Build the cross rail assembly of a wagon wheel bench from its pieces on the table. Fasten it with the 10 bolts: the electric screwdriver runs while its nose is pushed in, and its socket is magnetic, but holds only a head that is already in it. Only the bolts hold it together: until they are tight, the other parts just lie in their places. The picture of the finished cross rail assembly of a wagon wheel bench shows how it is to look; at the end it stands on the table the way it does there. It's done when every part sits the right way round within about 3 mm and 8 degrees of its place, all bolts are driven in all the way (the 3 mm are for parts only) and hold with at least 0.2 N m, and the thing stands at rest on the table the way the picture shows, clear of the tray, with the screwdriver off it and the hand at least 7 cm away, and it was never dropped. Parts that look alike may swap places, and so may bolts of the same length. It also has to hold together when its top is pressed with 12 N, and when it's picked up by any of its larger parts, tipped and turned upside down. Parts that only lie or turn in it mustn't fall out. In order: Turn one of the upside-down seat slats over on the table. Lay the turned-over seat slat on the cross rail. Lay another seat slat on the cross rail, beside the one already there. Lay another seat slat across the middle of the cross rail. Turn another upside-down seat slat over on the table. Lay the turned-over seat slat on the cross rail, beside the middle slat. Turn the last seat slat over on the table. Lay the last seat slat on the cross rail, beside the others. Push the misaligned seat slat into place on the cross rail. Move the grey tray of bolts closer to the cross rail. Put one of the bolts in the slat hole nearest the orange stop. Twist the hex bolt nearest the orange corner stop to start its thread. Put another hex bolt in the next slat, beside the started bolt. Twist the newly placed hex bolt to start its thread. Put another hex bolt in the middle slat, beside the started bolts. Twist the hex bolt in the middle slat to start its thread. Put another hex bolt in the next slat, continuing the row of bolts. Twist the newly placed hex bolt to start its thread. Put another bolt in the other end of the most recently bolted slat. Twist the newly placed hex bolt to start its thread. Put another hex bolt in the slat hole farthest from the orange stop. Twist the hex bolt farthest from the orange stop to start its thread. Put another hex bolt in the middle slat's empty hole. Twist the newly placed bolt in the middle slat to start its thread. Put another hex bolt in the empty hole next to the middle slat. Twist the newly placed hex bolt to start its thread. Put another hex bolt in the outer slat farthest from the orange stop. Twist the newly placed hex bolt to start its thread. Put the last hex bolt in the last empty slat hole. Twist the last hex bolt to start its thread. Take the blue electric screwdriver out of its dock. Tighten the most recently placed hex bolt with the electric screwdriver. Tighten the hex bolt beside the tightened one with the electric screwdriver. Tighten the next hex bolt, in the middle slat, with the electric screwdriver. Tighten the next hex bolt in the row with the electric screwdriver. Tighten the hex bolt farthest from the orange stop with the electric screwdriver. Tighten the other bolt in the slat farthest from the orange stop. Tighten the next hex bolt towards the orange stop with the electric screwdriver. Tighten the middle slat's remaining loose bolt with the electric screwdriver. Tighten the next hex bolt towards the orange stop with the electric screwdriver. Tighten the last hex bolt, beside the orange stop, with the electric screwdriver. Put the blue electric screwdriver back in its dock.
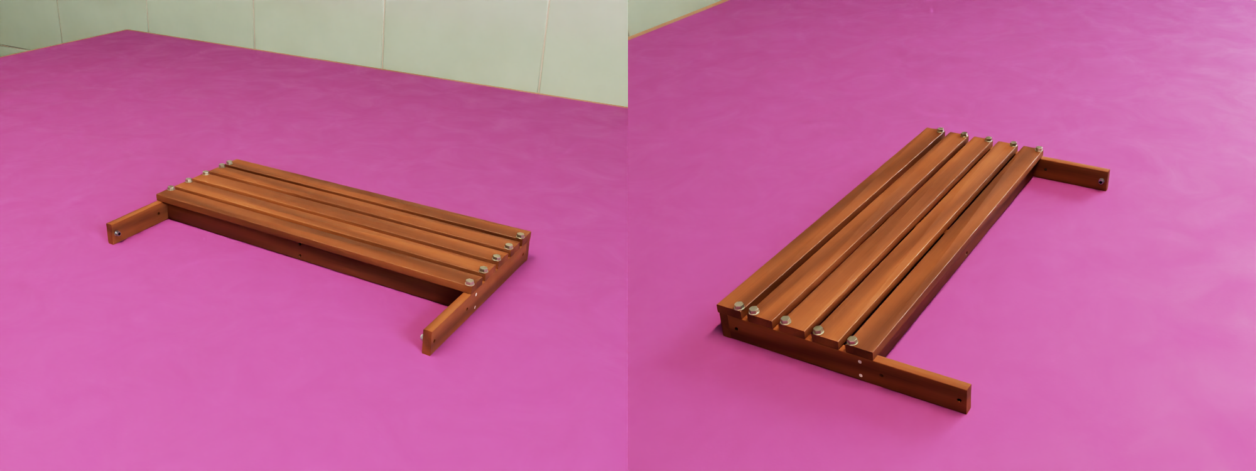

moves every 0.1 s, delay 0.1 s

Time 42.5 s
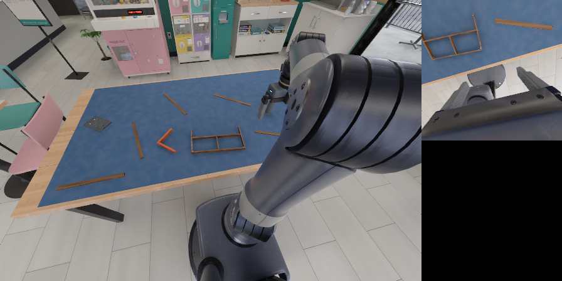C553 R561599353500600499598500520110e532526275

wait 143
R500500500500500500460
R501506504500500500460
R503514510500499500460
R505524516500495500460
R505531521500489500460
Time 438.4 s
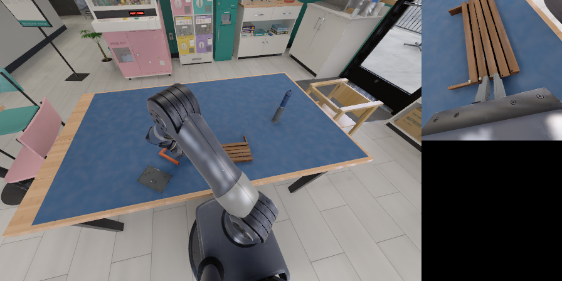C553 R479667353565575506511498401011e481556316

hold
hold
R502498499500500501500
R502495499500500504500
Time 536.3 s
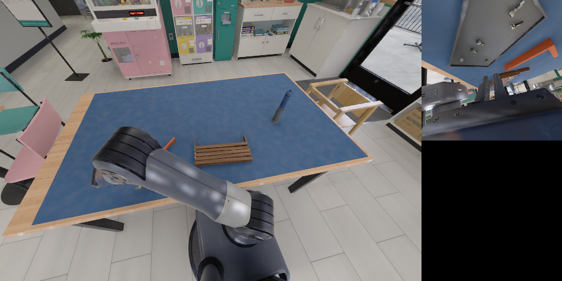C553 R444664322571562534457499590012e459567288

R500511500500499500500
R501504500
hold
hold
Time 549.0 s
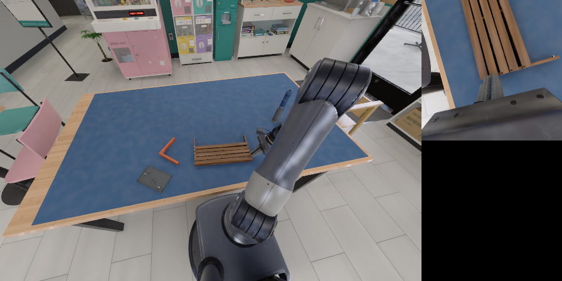C553 R557665350452588495491501600006e562542315

hold
R500501500
hold
R500501500
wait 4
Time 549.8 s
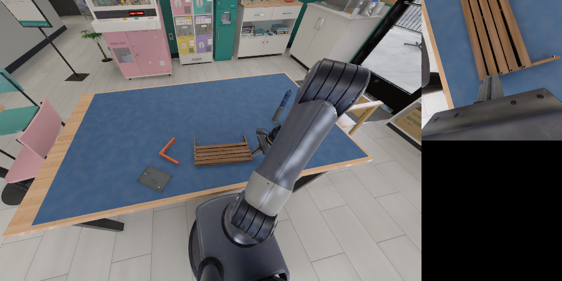C553 R557666350452588495491501600006e562542315

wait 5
R501501499500500500505
hold
R500500500
hold
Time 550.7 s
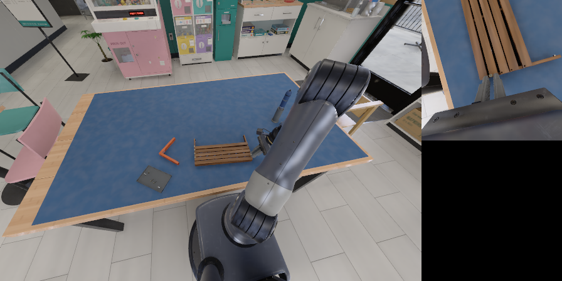C553 R557666350452588495491501600011e562543315

R500499500
hold
R500499499
R500496499500500498500
R499494500501500495500
R499494500501500490500
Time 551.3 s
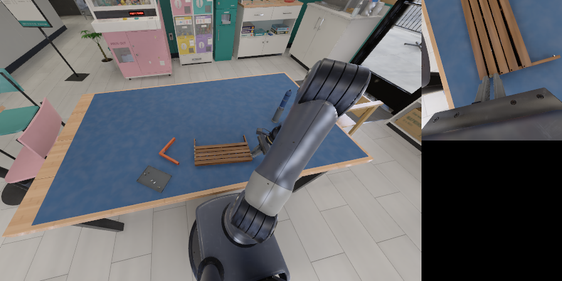C553 R557665350454589495491501600011e560541313

R498496499501500485500
R498497499502500482500
R497496499502500481500
R498496499502500480500
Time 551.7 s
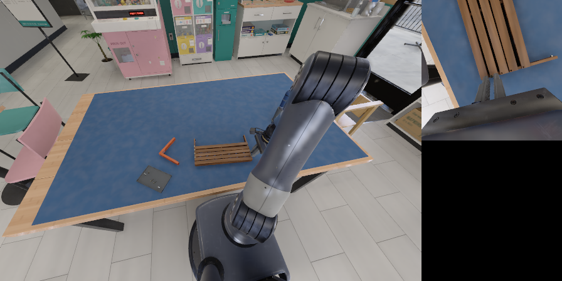C553 R557663350476597497491501600011e550535308

R498496499502499481500
R498497499502492487500
R500499500501484494500
R501501500500473498500
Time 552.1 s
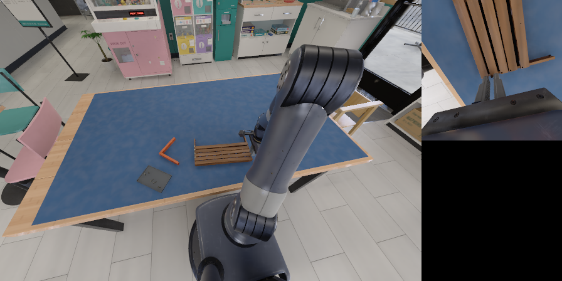C553 R556662350499600499482500598011e544533305

R501502500500464499500
R500502499500460500500
R500501499500460500500
R500501499500466500500
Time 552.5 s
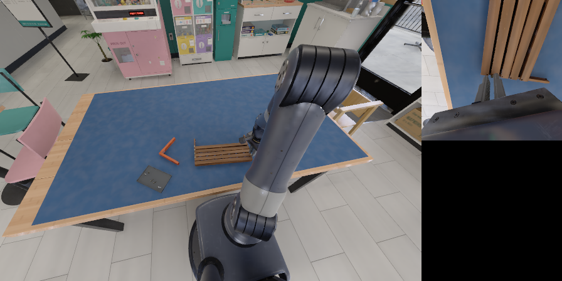C553 R556663350500600499434501575011e544533306

R500501500500474500500
R500500500500485500500
hold
hold
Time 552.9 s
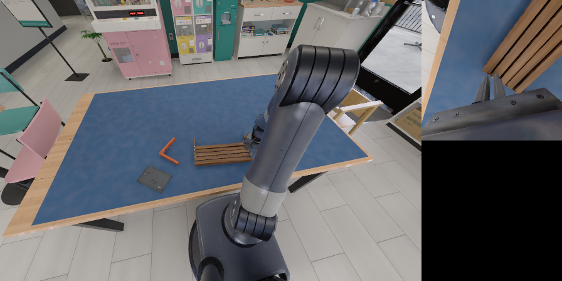C553 R556663350500600499413501550011e544533306

hold
hold
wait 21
R500501500499500502500
R500503501497501504500
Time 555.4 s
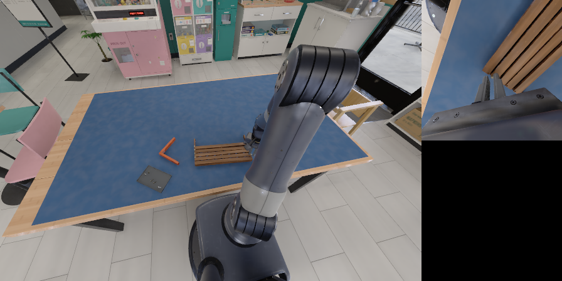C553 R556663350500600499414500550011e544533307

R500503501497502504500
R500503500497502504500
R501503499498502503500
hold
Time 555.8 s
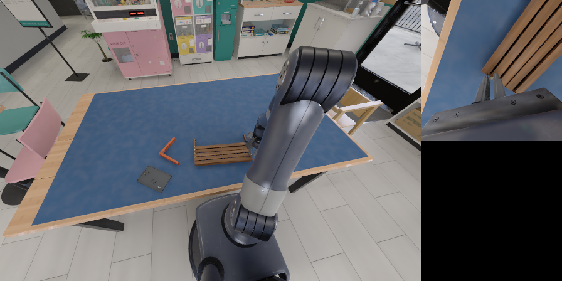C553 R556664350494600495415497553011e546535310

hold
R499499500500500500496
hold
hold
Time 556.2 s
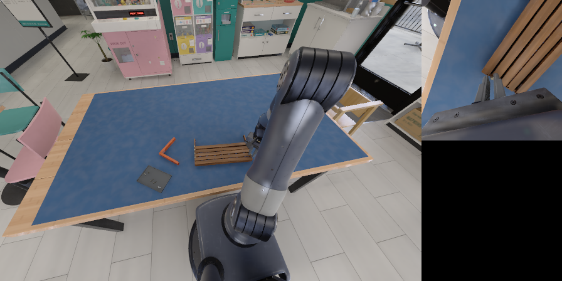C553 R556665350493600494416497554007e546535310

R501500500500500500497
hold
hold
hold
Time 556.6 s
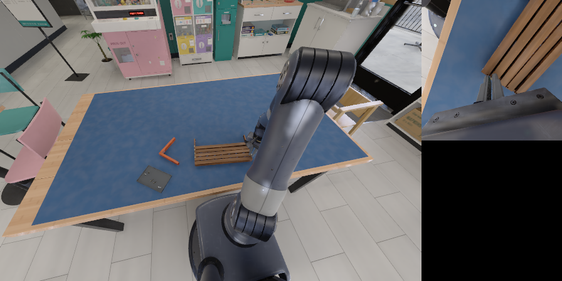C553 R556665350493600494416497554006e546535310

R500500499502498497500
R500501499505497494500
R500502499505505494500
R500502500502518497500
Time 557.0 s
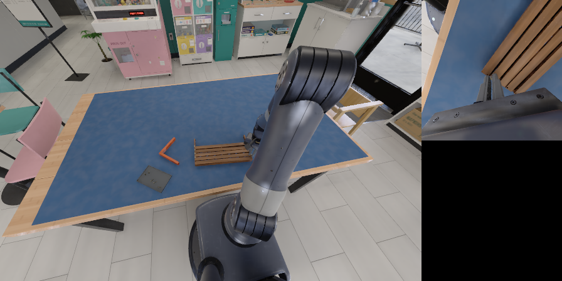C553 R556665350499600499416500555006e545534308

R500502500500532499500
R500502500500546500500
R500502499500553500500
R500502499500555501500
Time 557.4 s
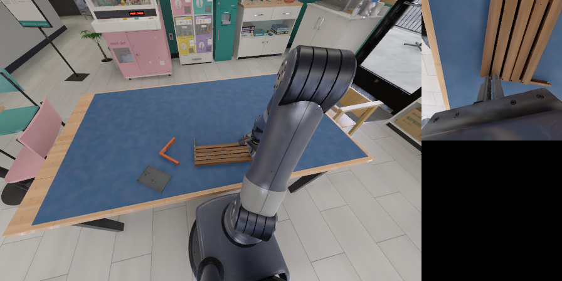C553 R556665350500600500464500593006e544534308

R500502499500554501500
R501502499500554500500
R501502499499554500500
R501502500499554501500
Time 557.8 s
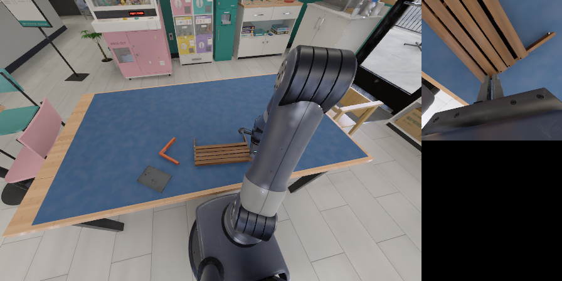C553 R556665350500600500544500590006e544534308

R501502500500554500500
R501502500500555500500
R501502499500555500500
R501502499500555500500
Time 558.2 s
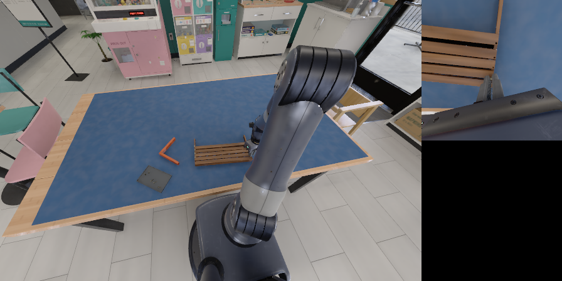C553 R556665350500600500595500531006e544534308

R501502499500556500500
R501502499500554501500
R501502499500555501500
R500502499499555500500
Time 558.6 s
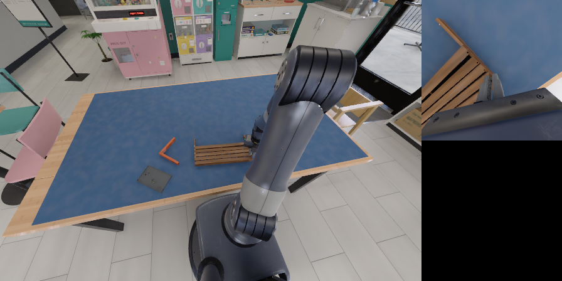C553 R556665350500600500587500451006e544534308

R500502499499555500500
R500502499500554500500
R500502499500554501500
R500502499500555501500
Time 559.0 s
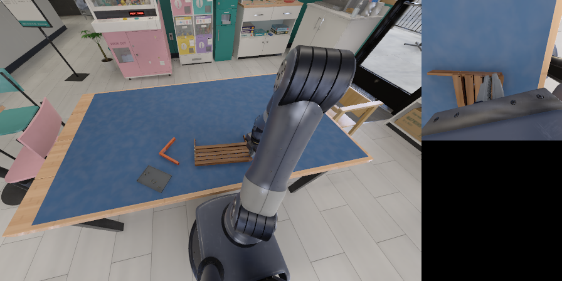C553 R556665350500600500523500403006e544534308

R500502499500554500500
R500502499500555500500
R500502499500555501500
R500502499500554501500
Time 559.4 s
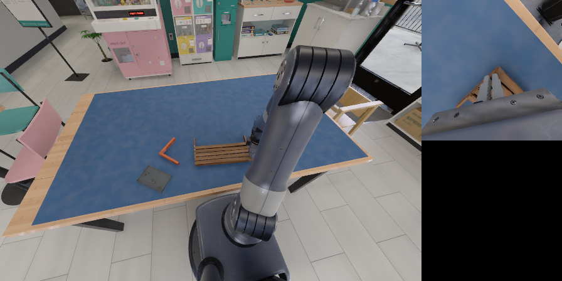C553 R556665350501600500444500417006e544534308

R500502499500554501500
R500502499500555501500
R500502499500550501500
R500502499500541501500
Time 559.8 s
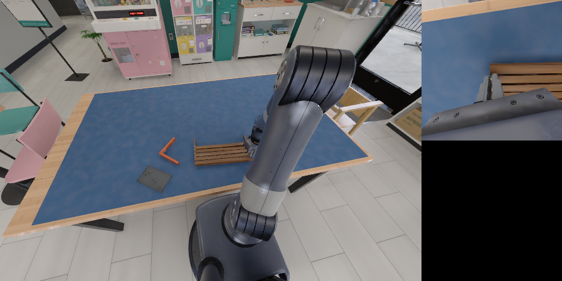C553 R556665350500600500402500480006e544534308

R500501499500526500500
R500500499500511500500
hold
hold
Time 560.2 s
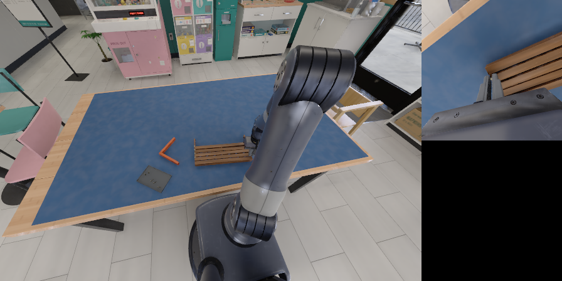C553 R556665350500600499400500503006e544534308

hold
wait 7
R500500499500500500505
hold
hold
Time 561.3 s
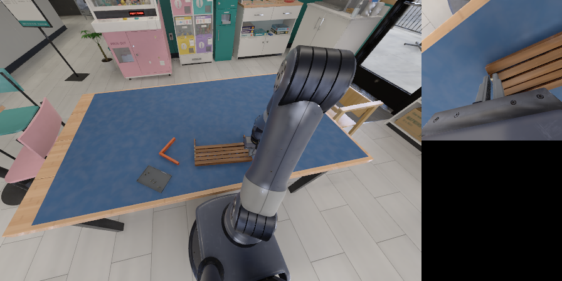C553 R556665349500600499400500503011e544534308

hold
R501500500500498500500
R501499500500488500500
R500499500500476500500
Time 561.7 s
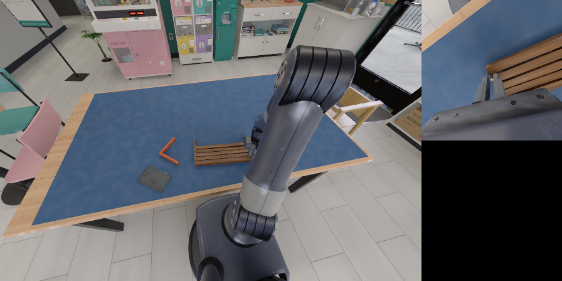C553 R556665350500600499400500495011e544534308

R500499500500462500500
R500500500500451500500
R500500500500446500500
R500500500500446500500
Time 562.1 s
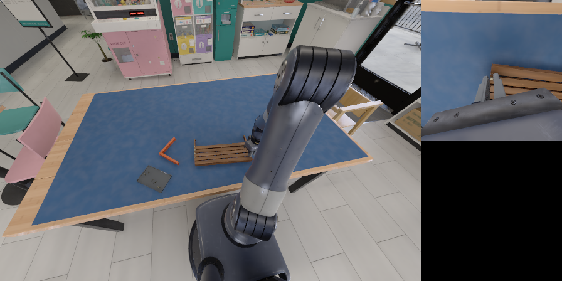C553 R556665350500600499425500434011e544534308

R500500500500445500500
R500500500500445500500
R500500499500446500500
R500500499500445500500
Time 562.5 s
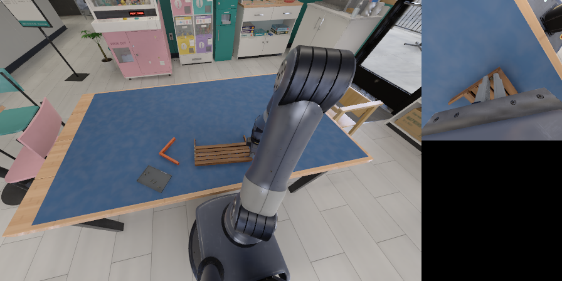C553 R556665350500600499499499400011e544534308

R501499499500446500500
R501499500500446500500
R500500500500445500500
R500500500500445500500
